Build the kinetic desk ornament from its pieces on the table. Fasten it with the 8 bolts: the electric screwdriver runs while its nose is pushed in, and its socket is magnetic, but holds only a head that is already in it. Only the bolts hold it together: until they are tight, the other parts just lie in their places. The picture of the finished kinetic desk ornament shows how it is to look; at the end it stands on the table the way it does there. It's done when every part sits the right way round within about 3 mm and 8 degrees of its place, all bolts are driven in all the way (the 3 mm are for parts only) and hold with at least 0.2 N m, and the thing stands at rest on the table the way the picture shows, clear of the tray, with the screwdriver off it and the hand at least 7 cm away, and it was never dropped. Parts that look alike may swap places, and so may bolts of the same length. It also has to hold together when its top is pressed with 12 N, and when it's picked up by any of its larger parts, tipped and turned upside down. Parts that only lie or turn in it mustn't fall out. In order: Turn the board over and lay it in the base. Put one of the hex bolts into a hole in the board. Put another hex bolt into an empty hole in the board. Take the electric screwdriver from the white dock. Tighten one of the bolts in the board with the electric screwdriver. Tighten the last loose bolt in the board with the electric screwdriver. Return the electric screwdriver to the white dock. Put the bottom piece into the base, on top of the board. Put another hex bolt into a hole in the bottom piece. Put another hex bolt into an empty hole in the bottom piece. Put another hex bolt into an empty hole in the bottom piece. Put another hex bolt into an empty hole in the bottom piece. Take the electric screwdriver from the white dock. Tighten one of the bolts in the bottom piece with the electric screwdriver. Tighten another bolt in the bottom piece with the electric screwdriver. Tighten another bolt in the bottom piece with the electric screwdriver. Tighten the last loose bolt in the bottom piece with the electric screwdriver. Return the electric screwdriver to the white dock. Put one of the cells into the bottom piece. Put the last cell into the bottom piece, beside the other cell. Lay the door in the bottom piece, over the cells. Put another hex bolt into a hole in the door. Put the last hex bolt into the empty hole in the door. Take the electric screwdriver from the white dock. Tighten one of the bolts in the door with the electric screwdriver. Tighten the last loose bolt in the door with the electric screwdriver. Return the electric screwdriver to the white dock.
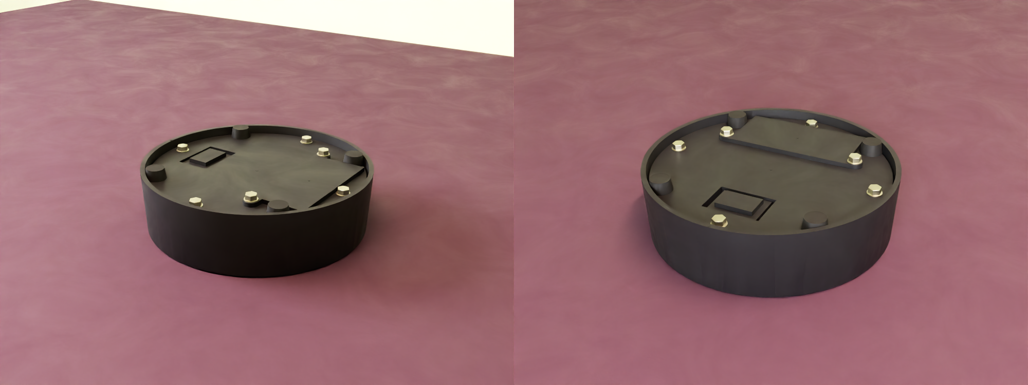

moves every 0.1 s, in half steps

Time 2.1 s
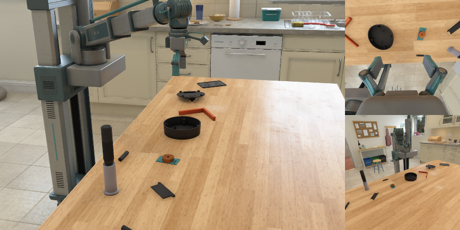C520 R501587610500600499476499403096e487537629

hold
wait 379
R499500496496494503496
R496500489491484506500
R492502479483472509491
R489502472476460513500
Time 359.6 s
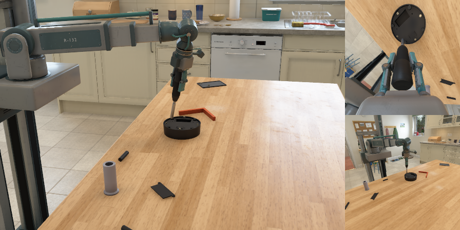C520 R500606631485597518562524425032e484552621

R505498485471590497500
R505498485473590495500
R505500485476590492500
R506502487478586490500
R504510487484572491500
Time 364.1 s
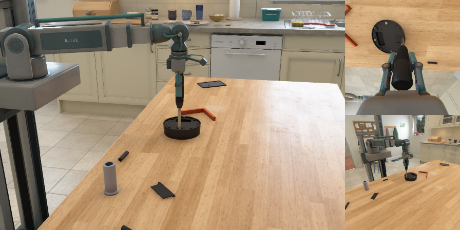C520 R501611627500600501484501401032e476555625

R502506498
R502508500
R500506500
R500508500
R500506500
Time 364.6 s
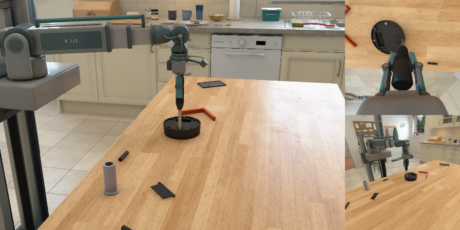C520 R501612627500600501484501401032e477556625

R500508500
hold
hold
hold
hold
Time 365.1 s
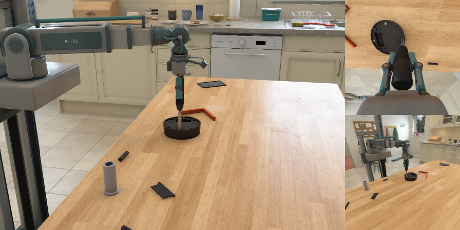C520 R501613627500600502484501401032e477557625

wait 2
R500504500
R500510502498500498500
R498516502
R499522504
R499522504498500498500
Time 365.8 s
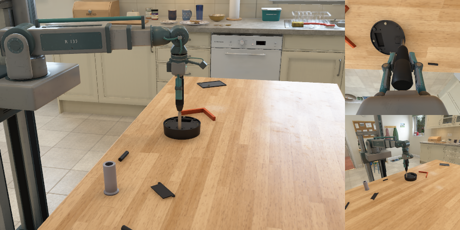C520 R501614627500600501484501401033e476557625

R500522502498500498500
R500522502
R502524500
R502524500
R502524502
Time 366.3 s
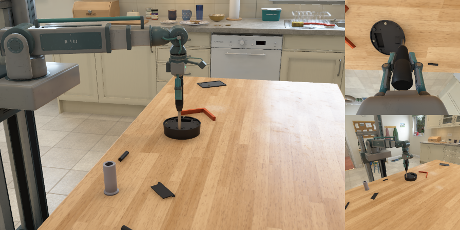C520 R501614628501600500484500401033e476558626

R503526504
R503526506
R503526506
R503526506
R503526506
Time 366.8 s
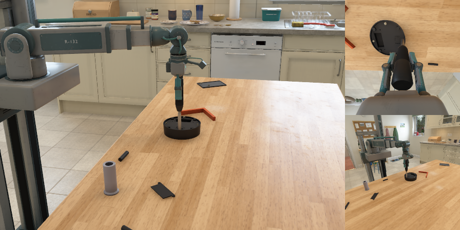C520 R501614628501600499484499401033e476558627

R503526508
hold
R503526506
R503528504
hold
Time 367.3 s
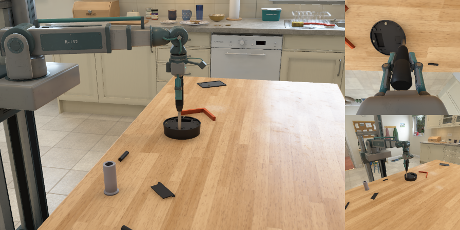C520 R501614629501600499484499401033e476558628

hold
hold
hold
hold
hold
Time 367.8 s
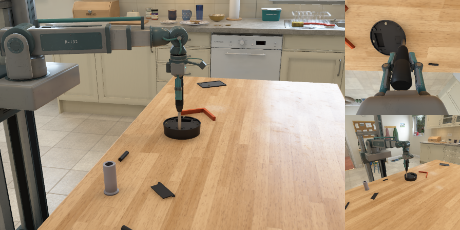C520 R501615629501600499484499401033e476558628

hold
hold
hold
hold
hold
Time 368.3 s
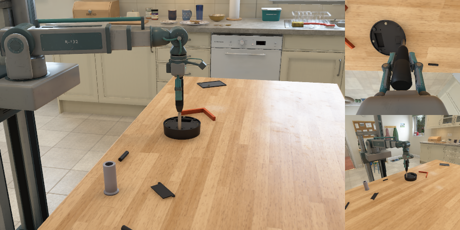C520 R501615629501600499485499401033e476559628

hold
hold
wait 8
R503520504500500500500
R504512511490500502500
R504506522478500504500
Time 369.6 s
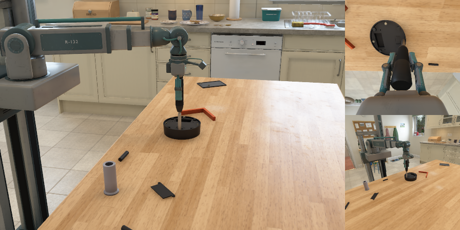C520 R501615629501600498484498401033e476559628

R506506535467500506500
R509508547459500508500
R510512555452500507500
R511516559450500507500
R510518555452500507500
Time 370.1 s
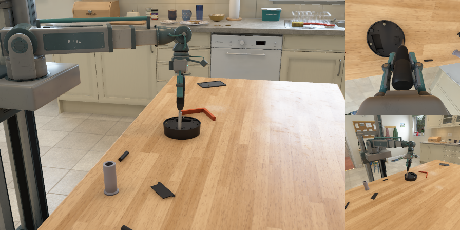C520 R502616638497596473485473405033e480561647

R510516545460500505500
R507510529474500505500
R504500513
R503488504
R500482498
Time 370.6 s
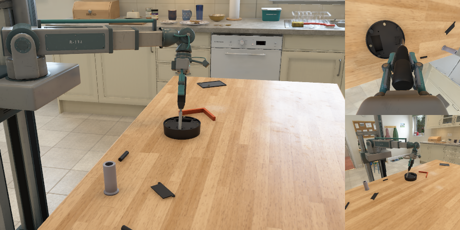C520 R504617644493590457486457411033e484565660

R500482498
hold
hold
hold
hold
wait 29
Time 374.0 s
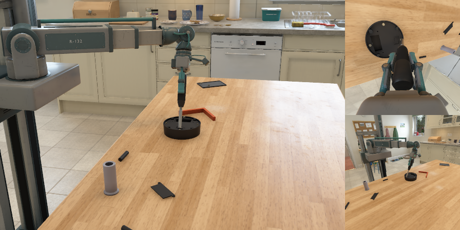C520 R504615644494590457486456411033e484563660

R498484502502500500500
R499464506504500499500
R501448518514500497500
R502446534525500493500
R505456548537500491500
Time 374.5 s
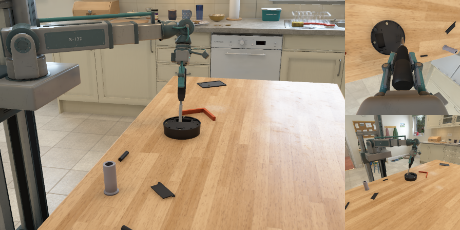C520 R504608646495593464485463408033e483557659

R506468556545500490500
R509480559549500491500
R509490559549500491500
R507504552543500492500
R505518540535500494500
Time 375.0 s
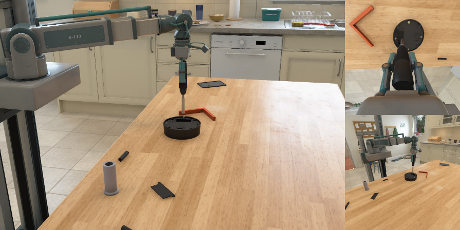C520 R505606657501600493484493402033e481551654

R503524526524500496500
R503524514
R501518506
hold
hold
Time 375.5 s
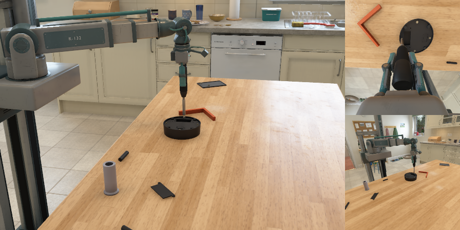C520 R506610659502600501484501401033e480554652

hold
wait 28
R500500500
R500504502
R501508504
R501508504
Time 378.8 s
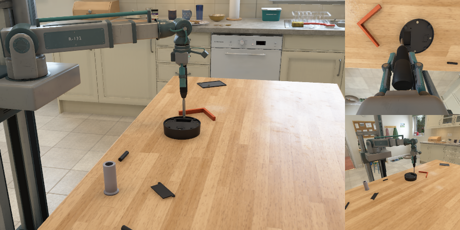C520 R506611660502600501484501401033e480555652

R500508502
R500506500
R500506500
R500506500
R502506502
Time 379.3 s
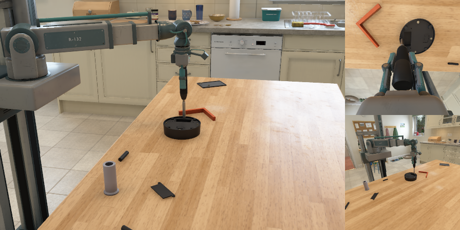C520 R506613660502600501484501401033e481557652

hold
hold
hold
R500502500
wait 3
R502506502
R502514502
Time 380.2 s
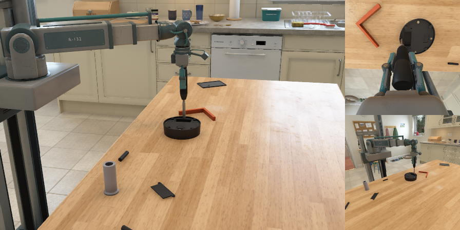C520 R506613660502600500484501401033e481557653

R503520504498500500500
R503524504
R501522504
R501522504
R501524504
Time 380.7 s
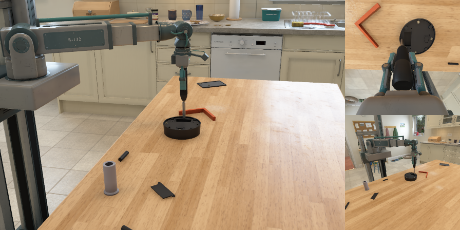C520 R506614660502600499484500401033e482558653

hold
R502524502
R502524498500500500500
R501524496
R501526494
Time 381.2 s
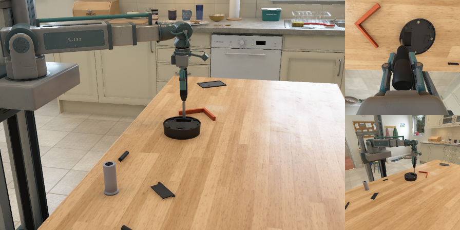C520 R506614660502600499484500401033e481558654

hold
R501526494
hold
R501524494
R501526494
